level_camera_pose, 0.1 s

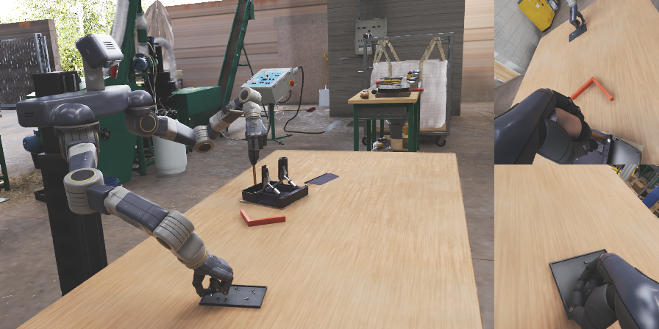R -123 571 1037, -17 98 12, 86 9 50, 0, tips 18 40 106, 19 53 107, 7 44 66, -10 42 59, -21 41 53. L -1 388 1755, 0 100 3, -12 -2 99, 27, tips 15 -25 124, 24 -67 125, 6 -67 125, -11 -43 56, -22 -42 51. Base. Camera 580, -1 23 97, 100 6 0
R469643509483598512586509550000t500500500i500500500m500500500r500500500l500500500 L500597689500600503488498599027t500500500i500500500m500500500r500500500l500500500 B500500500

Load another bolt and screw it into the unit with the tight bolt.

R469641509483598512586509550000t500501499i500498499m500500501 L500597689500600503488498599012t502479494i499510498m500510496l501501501
